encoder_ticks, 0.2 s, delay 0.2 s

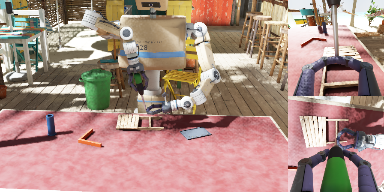R joints 113 12 -111 108 -54 14 99, 347 -55 234, 0 23 -97, 0 97 23, 28, tips 0 -22 146, 0 22 146. L joints 28 18 -44 69 -55 17 99, 349 -23 97, 0 -97 -24, -100 0 0, 0, tips 0 6 129, 0 -4 130. Torso joints 539. Base. Camera 1936 49 828, -93 -5 -37, -5 100 0
3333,2187,787,3281,1430,2208,3171,28,0,-22,146,0,22,146,2366,2253,1545,2838,1417,2247,3171,0,0,6,129,0,-4,130,539,0,0,2048

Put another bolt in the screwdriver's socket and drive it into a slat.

3334,2190,788,3282,1430,2210,3168,13,0,5,133,0,-17,125,2366,2252,1546,2841,1417,2245,3173,0,0,-4,123,0,11,120,539,0,0,2048
